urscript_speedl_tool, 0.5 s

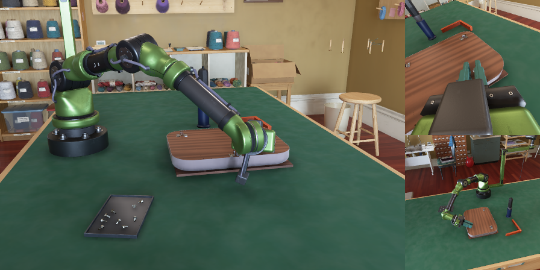R 138 314 883, 24 36 90, 97 0 -26, 14. Camera 375, 0 32 95, 100 1 0

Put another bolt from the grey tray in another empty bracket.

speedl(in_tool([-0.005, 0.000, 0.000, 0.00, 0.01, -0.01]), a=5)
rq_move(217)
